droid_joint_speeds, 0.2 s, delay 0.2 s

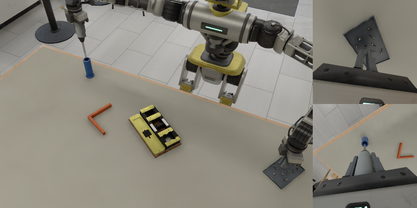R joints 120 99 -94 86 -97 115 1, 277 -602 1034, 0 0 -100, 25 97 0, 38. L joints 76 76 -98 92 -94 69 127, 400 445 799, -1 0 -100, 94 34 -1, 10. Torso joints 381. Base. Camera 1163 249 1799, -61 -30 -74, -45 89 0

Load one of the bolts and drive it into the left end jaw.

[0.00, 0.00, 0.00, 0.00, 0.00, 0.00, 0.00, 0.75, -0.06, -0.03, -0.01, -0.04, -0.01, -0.07, 0.17, 0.91, 0.000, 0.000, 0.000, 0.00]
